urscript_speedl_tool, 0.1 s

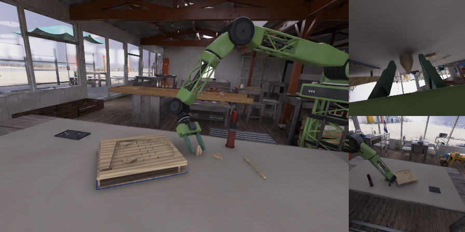R 128 360 726, 38 67 -63, 85 1 52, 56. Base. Camera 379, 1 26 96, 100 -5 0

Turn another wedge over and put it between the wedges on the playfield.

speedl(in_tool([-0.002, 0.001, -0.003, -0.01, -0.56, 0.02]), a=5)
rq_move(142)
set_base([0.000, 0.000, 0.00])
